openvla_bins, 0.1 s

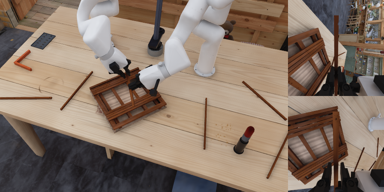R -94 -114 1251, 46 49 74, 87 -42 -26, 20. L -47 -49 1217, -87 42 26, -46 -49 -74, 7. Camera 1122, -1 -62 -78

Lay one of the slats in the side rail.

128 129 128 128 128 128 59 128 128 128 128 128 128 0
